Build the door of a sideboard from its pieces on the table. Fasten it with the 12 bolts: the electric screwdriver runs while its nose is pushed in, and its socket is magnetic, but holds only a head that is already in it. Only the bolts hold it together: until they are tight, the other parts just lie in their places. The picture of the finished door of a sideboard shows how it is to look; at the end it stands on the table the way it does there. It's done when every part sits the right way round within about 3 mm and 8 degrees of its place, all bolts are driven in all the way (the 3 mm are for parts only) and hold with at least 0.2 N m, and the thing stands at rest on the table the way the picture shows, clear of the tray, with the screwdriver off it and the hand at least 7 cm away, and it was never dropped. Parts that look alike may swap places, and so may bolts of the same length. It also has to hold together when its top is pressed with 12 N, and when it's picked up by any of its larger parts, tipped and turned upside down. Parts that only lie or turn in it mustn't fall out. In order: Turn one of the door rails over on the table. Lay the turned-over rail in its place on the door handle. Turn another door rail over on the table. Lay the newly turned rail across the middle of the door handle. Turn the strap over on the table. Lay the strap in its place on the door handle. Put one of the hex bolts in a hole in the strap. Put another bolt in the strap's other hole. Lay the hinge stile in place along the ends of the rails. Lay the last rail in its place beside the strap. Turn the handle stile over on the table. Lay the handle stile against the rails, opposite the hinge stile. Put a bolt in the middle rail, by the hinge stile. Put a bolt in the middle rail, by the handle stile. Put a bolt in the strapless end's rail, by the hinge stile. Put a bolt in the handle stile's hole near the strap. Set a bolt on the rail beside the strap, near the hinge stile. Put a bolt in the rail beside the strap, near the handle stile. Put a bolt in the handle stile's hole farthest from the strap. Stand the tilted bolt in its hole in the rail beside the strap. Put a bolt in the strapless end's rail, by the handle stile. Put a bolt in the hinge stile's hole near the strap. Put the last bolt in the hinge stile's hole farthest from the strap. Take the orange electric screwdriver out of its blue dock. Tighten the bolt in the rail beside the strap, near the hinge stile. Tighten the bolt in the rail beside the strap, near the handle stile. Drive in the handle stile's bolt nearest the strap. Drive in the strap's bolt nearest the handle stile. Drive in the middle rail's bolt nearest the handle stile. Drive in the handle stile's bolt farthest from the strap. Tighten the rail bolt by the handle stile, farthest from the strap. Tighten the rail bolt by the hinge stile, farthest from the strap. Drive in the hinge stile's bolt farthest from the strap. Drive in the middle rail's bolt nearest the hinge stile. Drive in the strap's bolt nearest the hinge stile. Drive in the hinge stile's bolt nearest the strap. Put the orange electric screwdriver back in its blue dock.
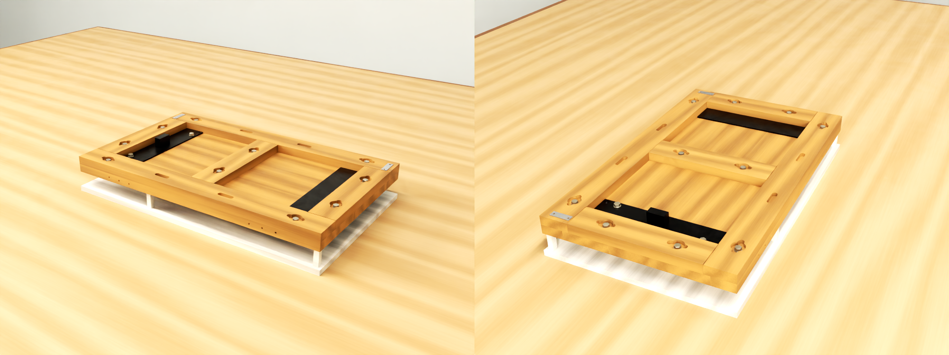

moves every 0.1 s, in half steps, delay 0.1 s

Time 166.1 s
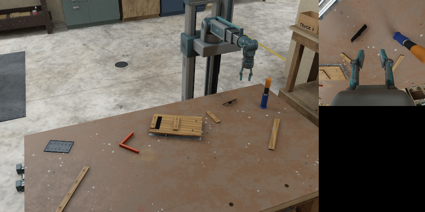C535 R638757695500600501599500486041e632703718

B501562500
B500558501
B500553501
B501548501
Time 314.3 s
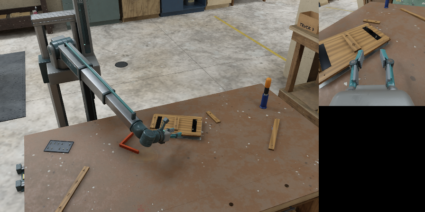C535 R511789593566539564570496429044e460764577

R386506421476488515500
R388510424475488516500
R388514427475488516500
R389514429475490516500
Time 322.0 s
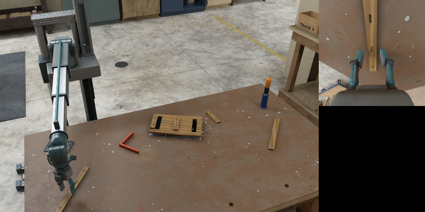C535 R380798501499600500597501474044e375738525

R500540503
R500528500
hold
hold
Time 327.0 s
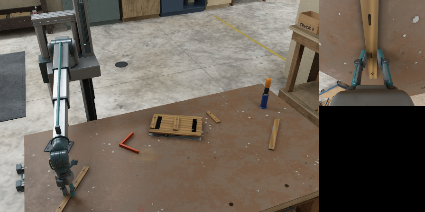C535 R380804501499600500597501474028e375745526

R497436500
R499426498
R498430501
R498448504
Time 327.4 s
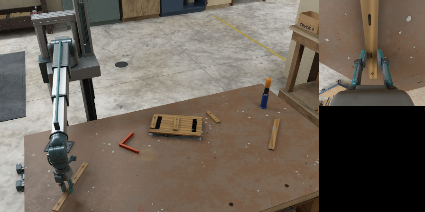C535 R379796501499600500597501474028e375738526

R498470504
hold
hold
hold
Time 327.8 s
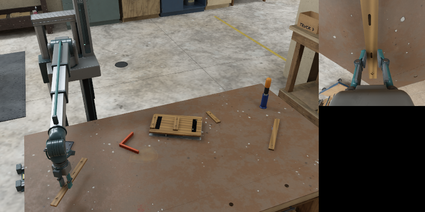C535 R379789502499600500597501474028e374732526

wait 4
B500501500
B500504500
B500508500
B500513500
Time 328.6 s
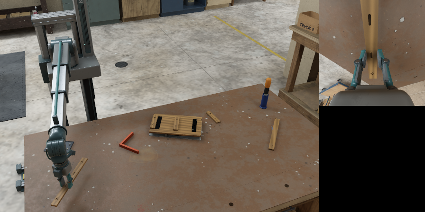C535 R380789502499600500597501474028e375732526

B500518500
B500522500
B500527499
B500531499
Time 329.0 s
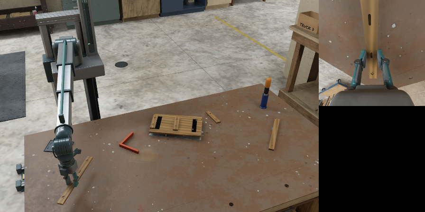C535 R387789505499600500597501474028e381732529

B500536499
B500540500
B500544500
B500547500
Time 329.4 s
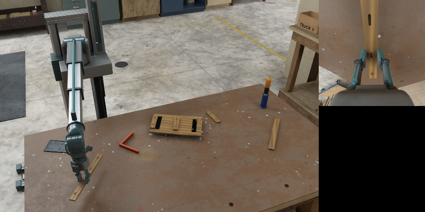C535 R401789510499600500597501474028e394732533

B500551499
B500555499
B500559499
B499562499
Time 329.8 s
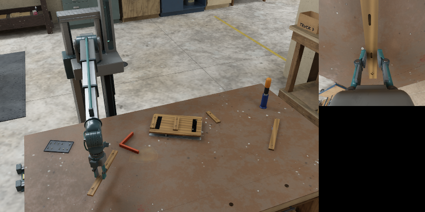C535 R421789517499600500596501474028e413732540

B499564499
B500567499
B500570499
B499572499
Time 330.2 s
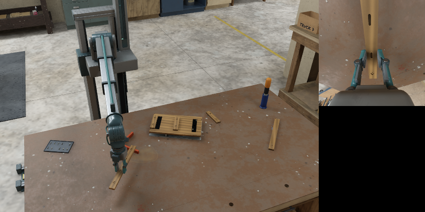C535 R449789527499600500596501473028e444732551

B499574499
B499575499
B499577499
B499578499
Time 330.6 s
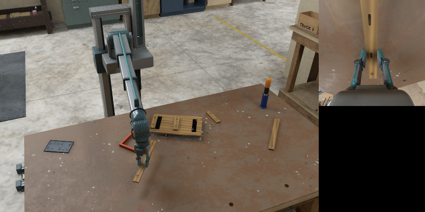C535 R473789536499600500596501473028e465732559

B499579499
B499579499
B499580499
B499580499
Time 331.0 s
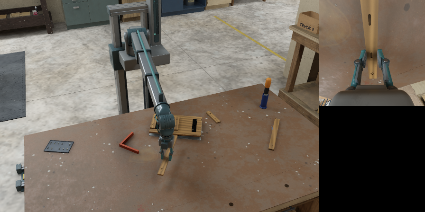C535 R503789547499600500596501473028e495732570

B499580499
B499579499
B498578499
B498577499
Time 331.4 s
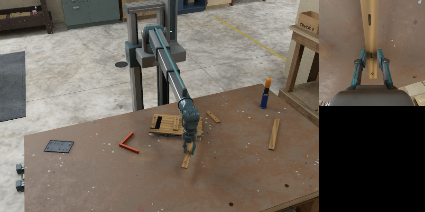C535 R537789560499600500596501472028e533732584

B499576499
B499575499
B498572499
B498570499
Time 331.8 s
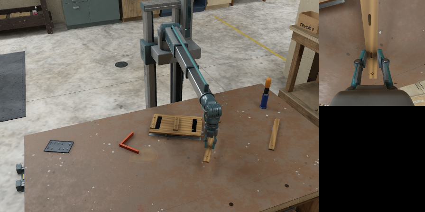C535 R565789570499600500596501472028e561732594

B499568500
B499565500
B499562499
B499559499
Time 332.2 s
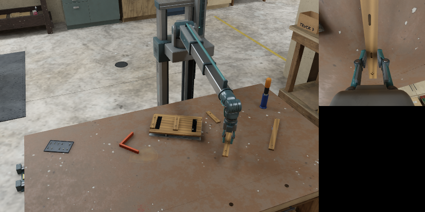C535 R588789578499600500596501472028e581732601

B498556499
B498552499
B499549499
B499545500
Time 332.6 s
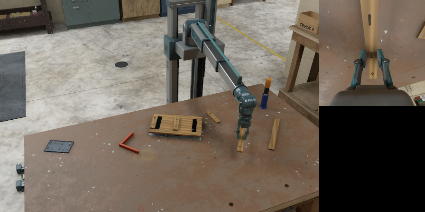C535 R608789586499600500596501472028e602732609

B499541500
B499536500
B499532499
B500528499
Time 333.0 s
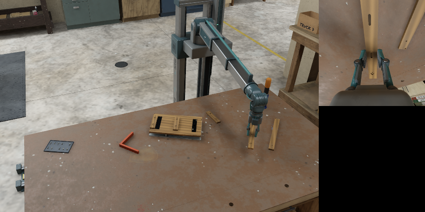C535 R624789591499600500596501472028e618732615

B500524500
B499519500
B499514500
B500509500
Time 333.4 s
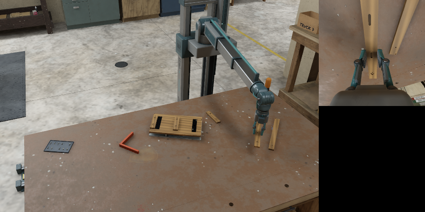C535 R632789595499600500596501472028e628732619

hold
hold
hold
hold
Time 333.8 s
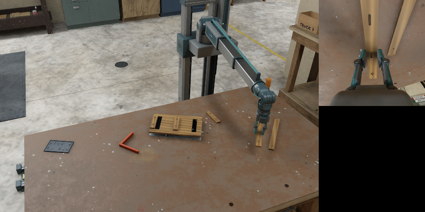C535 R633789595499600500596501472028e629732619

hold
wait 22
R498500501
R481498511500506500500
R458496522500514500500
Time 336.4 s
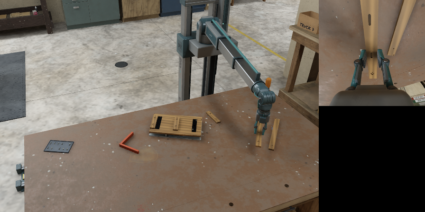C535 R633789595499600500596501472028e629732619

R428494535500524500500
R404492545500530500500
R391492551500536500500
R389492555500538500500
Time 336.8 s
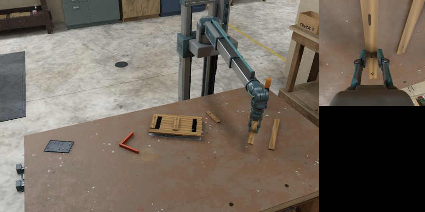C535 R624789600499600500592501461028e620731624

R386494555500540500500
R381496554501540502500
R378498554501540502500
R379498555501540502500
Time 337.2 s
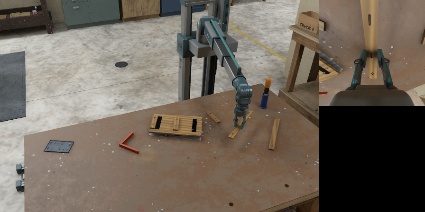C535 R604787609500600499581500441028e603730634

R381496554500540500500
R381492554500540500500
R379492555500540500500
R383494557500540500500
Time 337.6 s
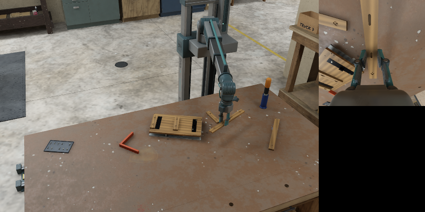C535 R581787619499600500563500422028e580729645

R383498560501540502500
R382500558501540502500
R379498558501540502500
R380496557500540500500
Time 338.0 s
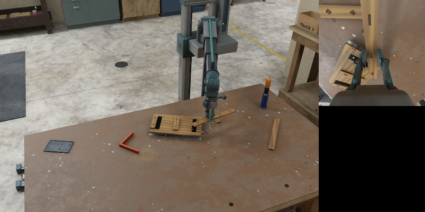C535 R564786628499600500545500411028e567729652

R382494558500540500500
R380494557500538500500
R376496555501538502500
R375496551501540502500
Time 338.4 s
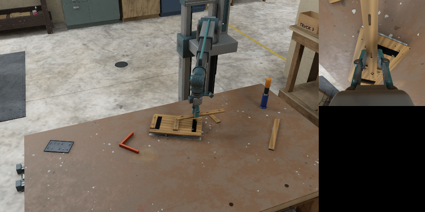C535 R544786637500600500523500403028e549728661

R372496551501540502500
R374494549498540501500
R387502546498536501500
R407512539498530501500
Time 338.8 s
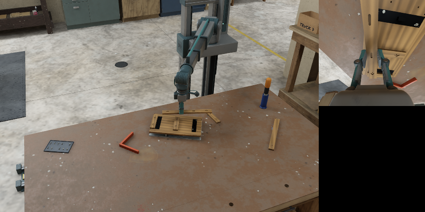C535 R522785646499600501500501400028e530727669

R441528526500520500500
R470538515
R490532506
R498518501501502502500
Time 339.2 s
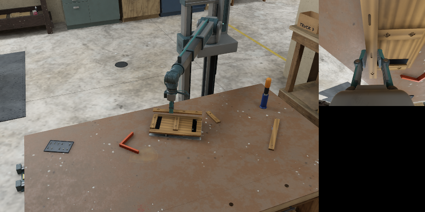C535 R510788651499600500486500401028e519731674

hold
hold
hold
hold
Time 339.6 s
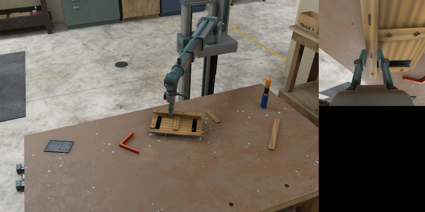C535 R510791651499600500485500401028e520733673

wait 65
R501502502
R506506500500498497500
R510512502
R508514501
R505516503
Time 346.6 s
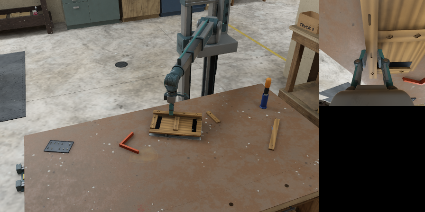C535 R511792652500600501486501401028e520733673

R501514502
R501510502
R502506499
R502504496
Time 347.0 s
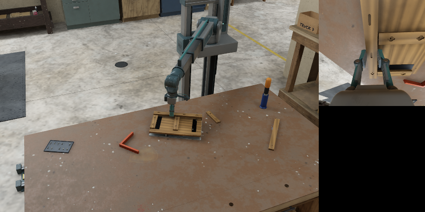C535 R511794652500600501486501401028e520735674

R502504496
R500504497
R500506500
hold
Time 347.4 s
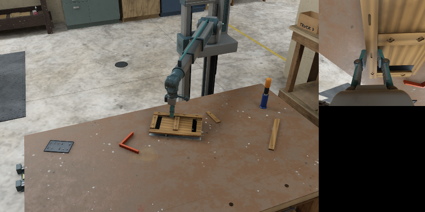C535 R511795651500600501486501401028e520736673

R500504500
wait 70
R500498500
R497498500
R497496500
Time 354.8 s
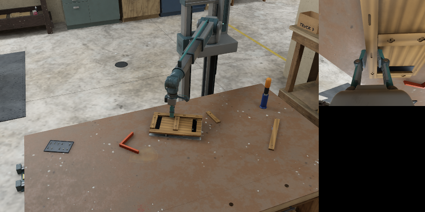C535 R511796651500600501486501401028e520737673

hold
R497500500
R497502500
R496504498
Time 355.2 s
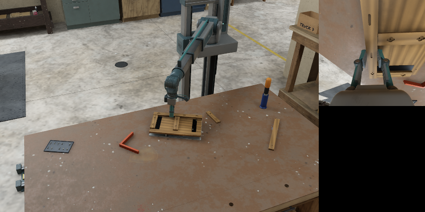C535 R511795651500600501486501401028e520736673

R499506498
hold
hold
hold
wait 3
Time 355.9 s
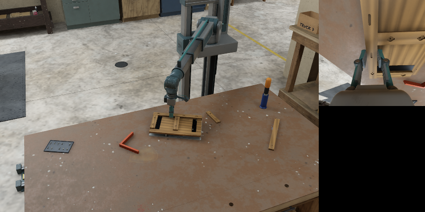C535 R510796651500600501486501401028e520737673

hold
hold
hold
hold
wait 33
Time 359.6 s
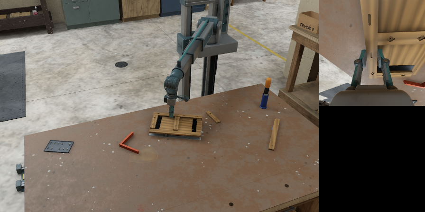C535 R510796651500600501486501401028e520737673

hold
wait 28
R502500499500502500500
R504500499
hold
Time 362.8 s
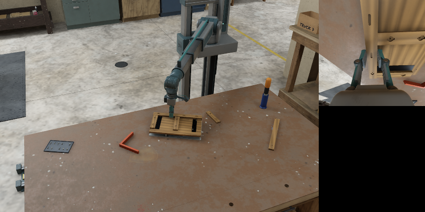C535 R510796651500600501485501401028e520737673

R506500500
R503502500
R503504500
R500506500
